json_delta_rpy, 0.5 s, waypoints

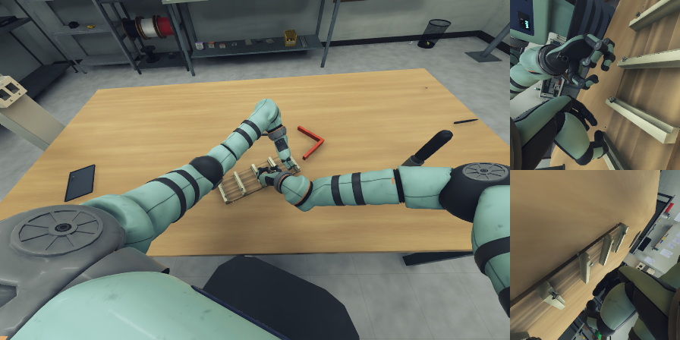R 480 151 66, 88 30 -37, -40 88 -25, 4, tips 15 27 90, 15 51 92, 6 37 62. L 537 91 40, 17 -35 -92, 82 57 -6, 4, tips 15 -28 91, 15 -52 92, 6 -37 62. Base. Head 23 48. Camera 141 26 580, 50 27 -82, 39 -92 -6

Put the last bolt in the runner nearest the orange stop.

{"right": {"position": {"x": 0.4, "y": 1.3, "z": -0.6}, "rotation": {"roll": -0.3, "pitch": -0.1, "yaw": -0.5}, "thumb": {"thumb_x": 0.1, "thumb_y": -0.2, "thumb_z": 0.0}, "index": {"index_x": -0.1, "index_y": 0.1, "index_z": 0.0}, "middle": {"middle_x": 0.0, "middle_y": 0.0, "middle_z": 0.1}}, "left": {"position": {"x": -0.1, "y": 1.7, "z": -0.2}, "rotation": {"roll": -0.1, "pitch": 0.0, "yaw": 0.0}, "thumb": {"thumb_x": 0.1, "thumb_y": -0.2, "thumb_z": -0.7}, "index": {"index_x": -0.1, "index_y": 0.2, "index_z": -0.1}, "middle": {"middle_x": 0.0, "middle_y": -0.1, "middle_z": -0.5}}, "base": {"forward": -18.3, "left": 97.9, "turn_left": 4.2}}
